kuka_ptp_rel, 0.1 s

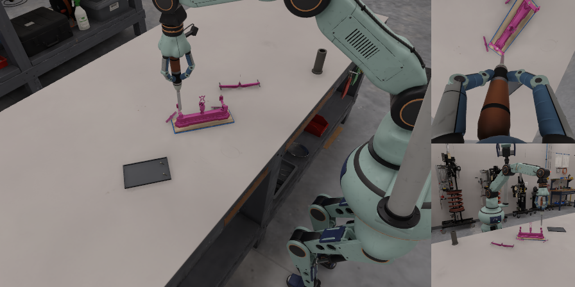R joints -17 40 58 -4 72 -132, 600 180 246, 3 0 -100, -86 51 -3, 22, tips 0 -25 145, 14 7 144, -14 6 144. Torso joints 253. Base. Camera -13 787 836, 42 -55 -73, -80 -60 -1

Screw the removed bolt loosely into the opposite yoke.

PTP_REL {A1 -0.06, A2 -0.15, A3 -0.34, A4 0.00, A5 0.49, A6 0.03}
GRIP(6.7)
